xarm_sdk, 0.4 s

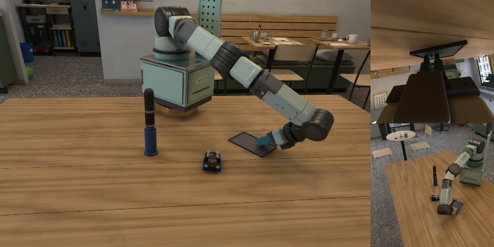R 36 438 22, -19 -76 -63, 97 -24 0, 14. Camera 868 742 508, -70 -55 -45, -63 77 3
arm.set_servo_cartesian([36.5, 438.0, 21.6, -179.9, 51.3, 76.2])
arm.set_gripper_position(126)

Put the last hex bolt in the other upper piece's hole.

arm.set_servo_cartesian([36.7, 438.2, 20.4, -179.9, 51.2, 76.2])
arm.set_gripper_position(0)
